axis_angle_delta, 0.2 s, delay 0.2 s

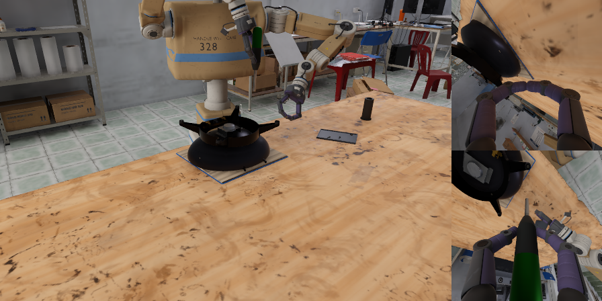R 364 43 312, 21 29 -93, -82 57 0, 26, tips 0 -22 146, 0 21 146. L 395 164 82, 50 -59 -64, 18 79 -58, 0, tips 0 7 129, 0 -6 130. Base. Camera 1518 -424 542, -86 26 -43, 30 96 0

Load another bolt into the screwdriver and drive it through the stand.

right position: 0.0 0.0 0.1; gripper: 1.2; thumb: 0.0 2.8 -1.3; index: 0.0 -3.8 -2.0
left position: -1.2 -5.5 1.8; rotation: -0.04 -0.92 -0.40 28.5; thumb: 0.0 -0.5 -0.3; index: 0.0 1.0 -0.6
base: 0.0 0.0 0.0
